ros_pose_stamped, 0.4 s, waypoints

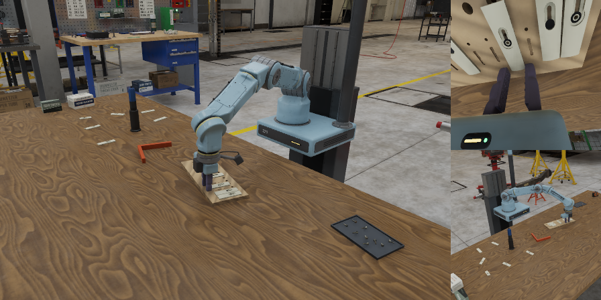R 720 241 25, 2 -1 -100, 28 96 -1, 24. Base. Camera 1269 994 551, -58 -71 -40, -78 63 0
pose: {position: {x: 0.7198, y: 0.2406, z: 0.0247}, orientation: {x: 0.140, y: 0.990, z: -0.005, w: 0.010}}
gripper: {position: 0.0238}
base: {forward: 0.0000, left: 0.0000, turn_left: 0.000}

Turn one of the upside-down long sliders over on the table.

pose: {position: {x: 0.7277, y: 0.2394, z: 0.0250}, orientation: {x: 0.140, y: 0.990, z: -0.005, w: 0.010}}
base: {forward: 0.0000, left: 0.0002, turn_left: 0.000}
